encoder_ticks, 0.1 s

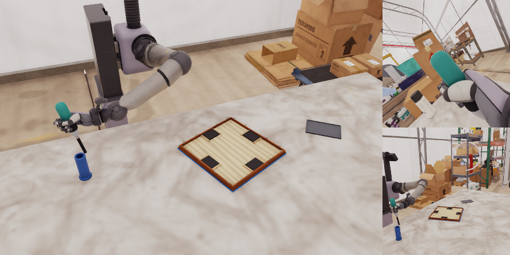R joints 136 67 -117 96 126 21 37, -341 -559 258, -80 -59 -11, -60 80 0, 0, tips 29 51 87, 16 30 66, 4 28 66, -8 25 63. Torso joints 664. Base. Camera -233 -1495 914, 28 74 -61, 94 -35 0
3597,2807,718,3137,3482,2282,2474,0,29,51,87,16,30,66,4,28,66,-8,25,63,664,0,0,2048

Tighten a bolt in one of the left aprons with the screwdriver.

3699,2748,620,3139,3529,2290,2349,0,28,63,79,17,37,46,5,37,42,-8,34,39,664,0,0,2048
